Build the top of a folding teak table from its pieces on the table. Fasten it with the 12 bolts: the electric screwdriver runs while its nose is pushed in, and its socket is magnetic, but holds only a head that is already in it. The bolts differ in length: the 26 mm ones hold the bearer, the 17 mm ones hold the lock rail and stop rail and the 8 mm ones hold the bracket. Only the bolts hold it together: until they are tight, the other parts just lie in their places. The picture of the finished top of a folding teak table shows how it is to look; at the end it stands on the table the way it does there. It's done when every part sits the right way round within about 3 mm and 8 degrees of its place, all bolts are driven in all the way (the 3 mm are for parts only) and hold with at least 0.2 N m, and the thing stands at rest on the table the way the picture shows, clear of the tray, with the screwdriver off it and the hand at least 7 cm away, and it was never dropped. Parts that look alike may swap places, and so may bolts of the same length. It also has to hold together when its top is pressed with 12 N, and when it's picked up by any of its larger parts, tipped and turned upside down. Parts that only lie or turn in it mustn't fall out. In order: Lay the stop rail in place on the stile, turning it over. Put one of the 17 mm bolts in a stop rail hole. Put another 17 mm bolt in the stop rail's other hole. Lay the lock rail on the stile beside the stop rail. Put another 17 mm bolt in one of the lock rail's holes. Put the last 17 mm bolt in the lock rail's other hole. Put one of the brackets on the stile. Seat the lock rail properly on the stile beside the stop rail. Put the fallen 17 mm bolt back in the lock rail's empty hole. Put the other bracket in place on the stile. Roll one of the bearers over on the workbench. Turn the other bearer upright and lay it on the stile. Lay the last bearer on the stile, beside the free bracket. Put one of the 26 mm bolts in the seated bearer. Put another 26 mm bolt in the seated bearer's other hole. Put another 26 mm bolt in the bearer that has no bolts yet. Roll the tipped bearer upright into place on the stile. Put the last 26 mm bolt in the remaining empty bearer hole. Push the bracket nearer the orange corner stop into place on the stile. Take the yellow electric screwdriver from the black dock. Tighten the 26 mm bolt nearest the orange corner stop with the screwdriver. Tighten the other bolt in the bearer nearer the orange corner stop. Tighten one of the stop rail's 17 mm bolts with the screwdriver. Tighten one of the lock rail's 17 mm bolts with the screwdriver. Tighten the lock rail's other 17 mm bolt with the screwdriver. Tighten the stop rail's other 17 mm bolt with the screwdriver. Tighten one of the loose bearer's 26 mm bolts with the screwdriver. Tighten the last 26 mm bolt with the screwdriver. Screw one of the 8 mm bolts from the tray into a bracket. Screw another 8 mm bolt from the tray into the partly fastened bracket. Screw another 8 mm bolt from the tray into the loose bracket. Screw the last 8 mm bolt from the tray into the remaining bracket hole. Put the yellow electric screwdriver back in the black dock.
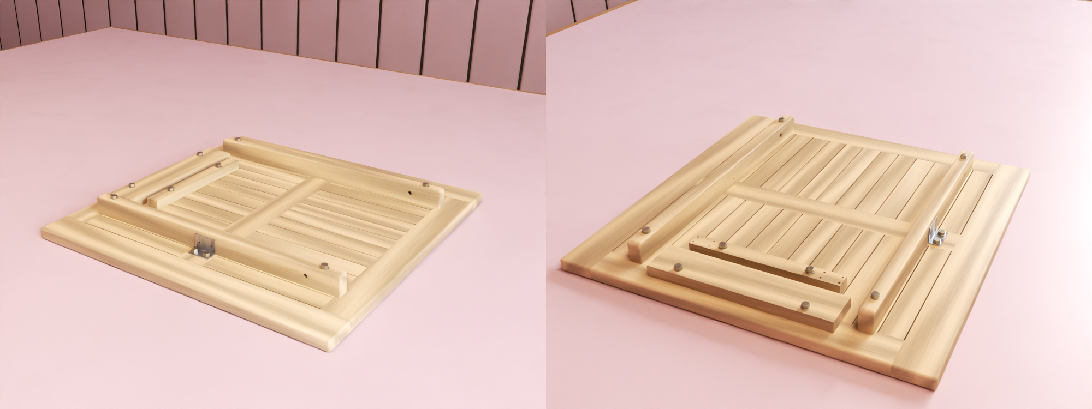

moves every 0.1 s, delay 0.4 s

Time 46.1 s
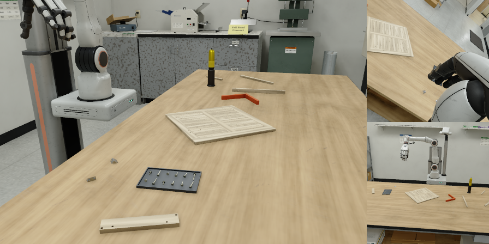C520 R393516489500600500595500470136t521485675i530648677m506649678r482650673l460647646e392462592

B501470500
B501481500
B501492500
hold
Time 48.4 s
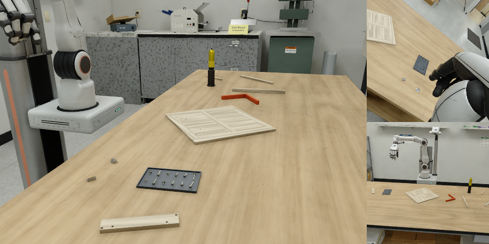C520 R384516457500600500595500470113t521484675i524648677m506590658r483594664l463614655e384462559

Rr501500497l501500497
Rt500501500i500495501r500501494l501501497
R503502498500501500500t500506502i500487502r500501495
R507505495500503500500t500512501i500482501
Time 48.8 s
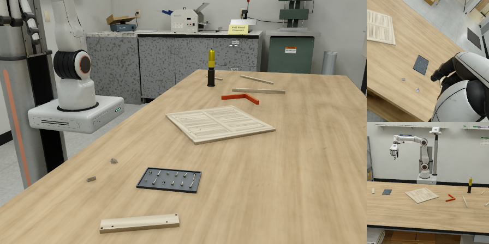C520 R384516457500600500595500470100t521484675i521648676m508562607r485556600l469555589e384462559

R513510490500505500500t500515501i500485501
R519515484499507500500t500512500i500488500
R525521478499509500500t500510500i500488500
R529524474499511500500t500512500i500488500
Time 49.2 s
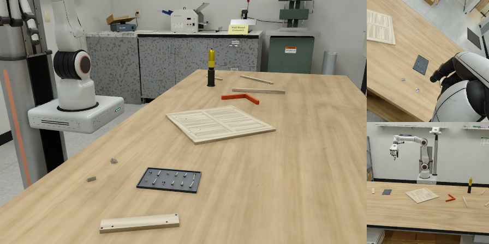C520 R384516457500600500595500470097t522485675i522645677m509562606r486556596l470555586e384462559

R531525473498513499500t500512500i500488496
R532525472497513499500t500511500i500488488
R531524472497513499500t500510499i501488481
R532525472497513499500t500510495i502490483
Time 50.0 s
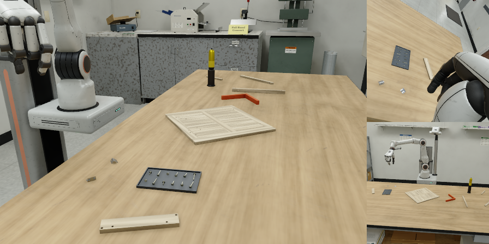C520 R405535437500600502582501443046t522516677i522605666m509562606r486557594l470556585e384463553

R533525472497513499500t501503494
R533525472497513499500t500502499
R532525472497513499500t500501503i500497499m500500499r500500499l500500499
R532526473497513500500t500504502i501494498m500500495r500500496l500500496
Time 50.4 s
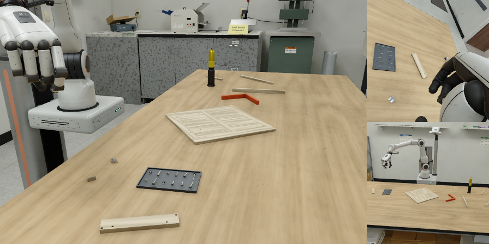C520 R419546424500600501570501429030t523530660i524600657m509562606r486557594l470556585e386464545

R532525473497512500500t500507499i501492497l501500496
R532525473497512499500t501501496i500503501m500500501r500500501l500500501
R530525472497512499500
R531525472497513500500i499506502
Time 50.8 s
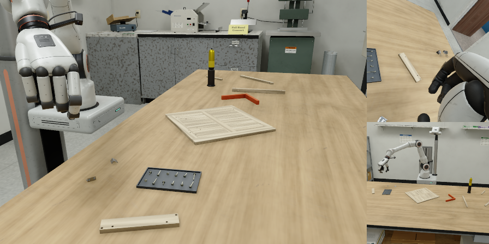C520 R433557411500600501555500416027t523532657i524599656m509562606r486557594l470556585e391467534

R532525472497513500500
R532525472497512500500
R529523474497511500500l501500500
R525520478498510500500
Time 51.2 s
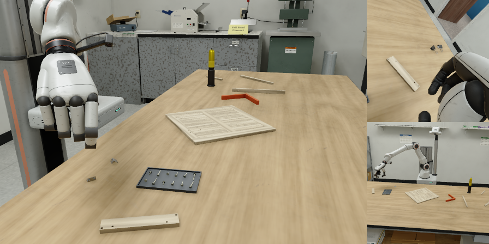C520 R444568400500600500540499408021t523536656i524596655m509562603r486557592l470555583e399474522

R519514484498508499500
R512508490498505500500
R506503495497503500500
hold
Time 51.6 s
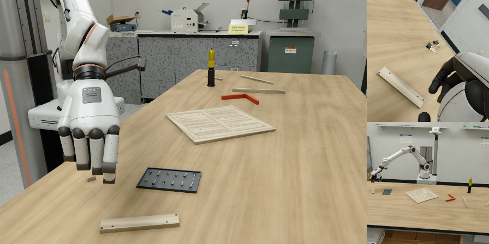C520 R459580386500600498521498402026t524534654i524599656m509562605r486557594l469556584e409485509

hold
hold
hold
hold
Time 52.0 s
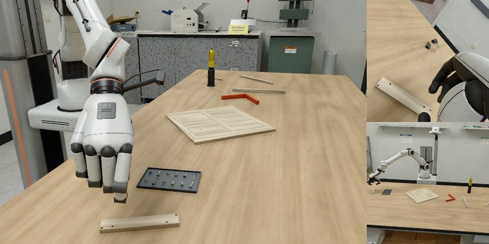C520 R465585381500600497512497401026t524534655i524599656m509562605r486557594l470556584e414491504

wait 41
R497501500
R491508497
R486516494501501500500
R484519493
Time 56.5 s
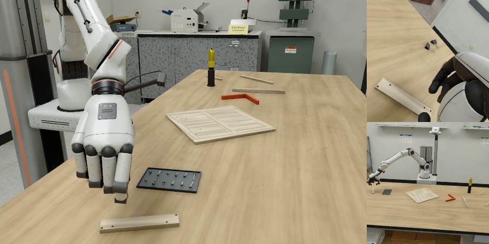C520 R466585381500600496512496401026t524534655i524599656m509562605r486557594l470556584e414491505

R485518494500501499500
R491514497
R496513499
R498512500
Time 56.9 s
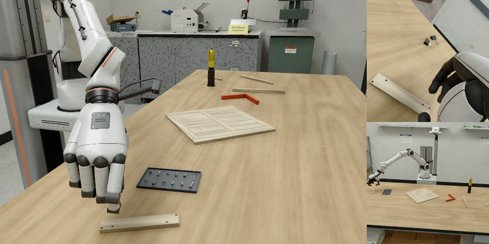C520 R461591379500600497511497401026t524534655i524599656m509562605r486557594l470556584e413493503

R499510500
R500504501
hold
hold
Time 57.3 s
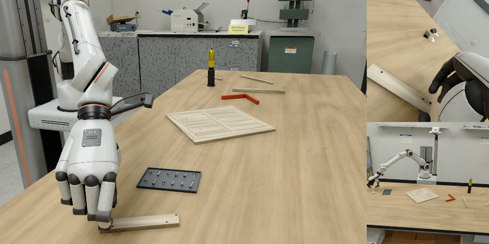C520 R458598377501600497510497401026t524534655i524599656m509562605r486557594l470556584e412495500

hold
hold
hold
R499499501
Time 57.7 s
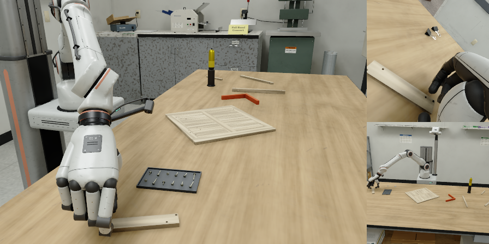C520 R458600377501600497510497401026t524534655i524599656m509562605r486557594l470556584e412496499

R499500501
R499501501
R499502501
R499502501
R500501501
R500501501
R499501501
R499501501
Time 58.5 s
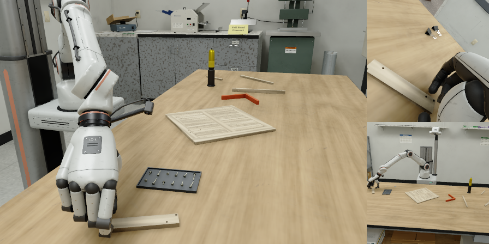C520 R458601377501600497510497401026t524534655i524599656m509562605r486557594l470556584e412496499

hold
hold
hold
hold
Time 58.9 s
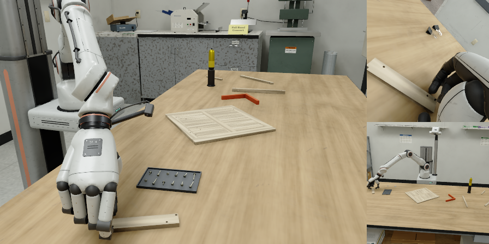C520 R458602377501600497510497401026t524534655i524599656m509562605r486557594l470556584e413497499

hold
hold
R499499501
R499500501
hold
hold
R500499501
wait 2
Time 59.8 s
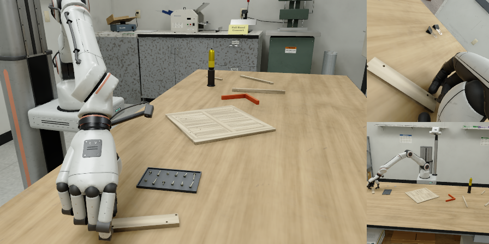C520 R458603377501600497510497401026t524534655i524599656m509562605r486557594l470556584e413497499

hold
R499499501
R499500501
hold
hold
hold
R500499501
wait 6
Rt499500501
hold
R499499501
hold
hold
Rt500504500i500497500
Rt501506500i501495500
hold
Ri501495500
Ri500495500
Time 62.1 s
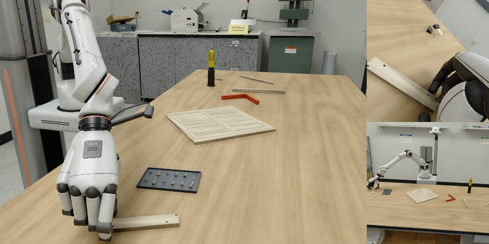C520 R458603377501600497510497401025t523534655i524599656m509562605r486557594l470556584e413497499

Rt500501500i500495500
Rt500502500i500495500
Rt500503500i500495500
Rt500499500i500499500
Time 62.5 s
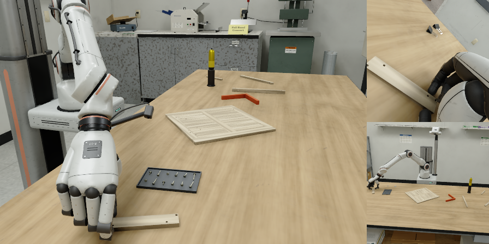C520 R458603377501600497510497401017t524539655i525594657m509562605r486557594l470556584e413497499

Rt501502498i501496498m500500499r500500498l500500499
Rt501506497i501493496m500500495r500500496l500500496
Rt501509497i502492496r500500496l501501496
Ri501493497m500500495r500500496l501501496
Rt500509497i501492497m500500496r500500496l501501496
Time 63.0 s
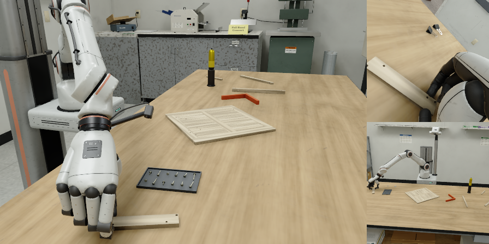C520 R458603377501600497510497401014t524541655i525590657m509562605r486557594l470556584e413497499

Rm500500496r500500496
Rm500500496r500501496l500501497
Rm500500496r500501496l500501497
Rm500500496r500501496l500501497
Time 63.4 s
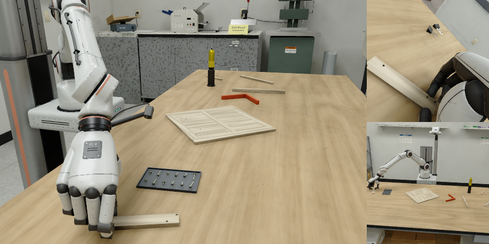C520 R458603377501600497510497401012t525542654i525589656m509562600r486557589l470556580e413497499

Rm500500496r499501496l500501497
R499498501m500501497r499501497
R499496501m500502498r499502498l500501498
R500491501m500502498
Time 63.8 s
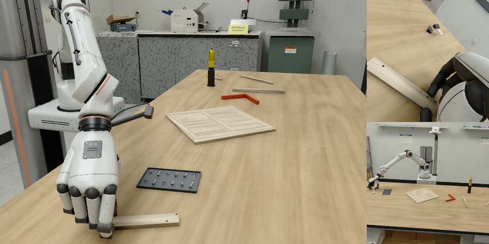C520 R458603377501600497510497401012t524542654i525589656m509562594r486557584l470558576e413497499

R500485501r500502499
R500480501r500502499
R499479501
R499481501
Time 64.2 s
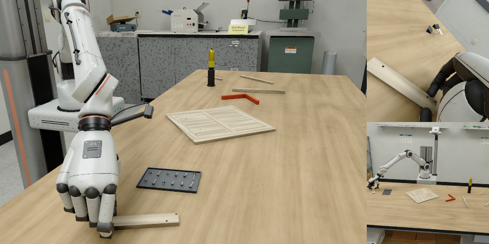C520 R458603377501600497510497401012t524542654i525589656m509562590r486558581l469559573e413497499

R499489501
hold
hold
R500499501
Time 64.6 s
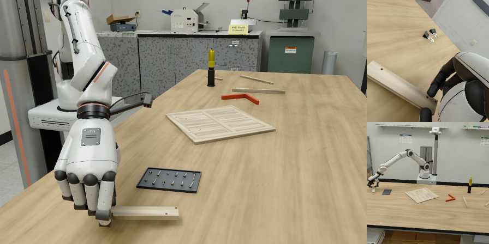C520 R458595377501600497510497401013t524542654i525589656m509564589r486561579l469559572e412494501

hold
hold
hold
hold
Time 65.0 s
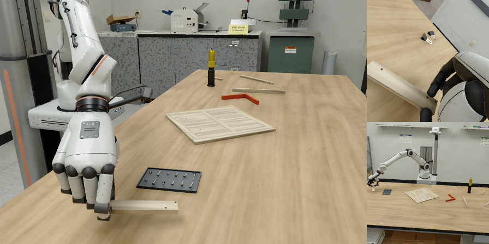C520 R458593377501600497510497401013t524542654i525589656m509564589r486561579l469559572e411494501

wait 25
R499493501
R499480501
R500473501
R500482501
hold
hold
hold
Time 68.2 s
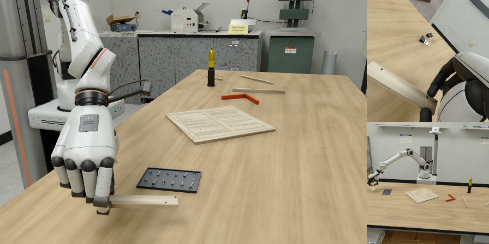C520 R458588377501600497510496401013t524542654i525589656m509564589r486561579l469559572e411493502

hold
hold
B493496500
B480489500
B466482500
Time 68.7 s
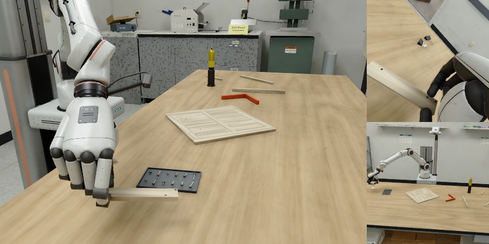C520 R458586377501600497510497401013t524542654i525589656m509564589r486561579l469559572e411492503

B459478500
B461479500
B469483500
B482490500
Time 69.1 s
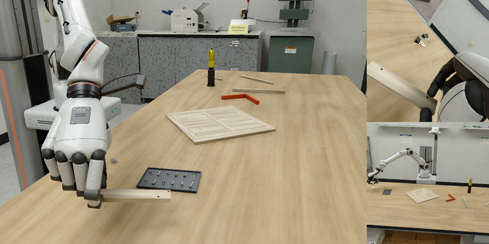C520 R452586376500600497510497401013t524542654i525589656m509564589r486561579l469559572e407492502

hold
hold
hold
hold
